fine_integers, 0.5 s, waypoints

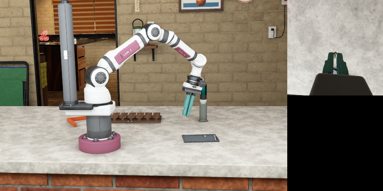R 257 -351 85, -10 24 -97, 34 -90 -26, 6. Camera -1460 -347 487, 98 11 -18, 11 -99 -2
25717,-35079,8458,-28389,-5213,807,606

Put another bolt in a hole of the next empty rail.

35383,-25239,8928,-25502,-8950,-5873,15
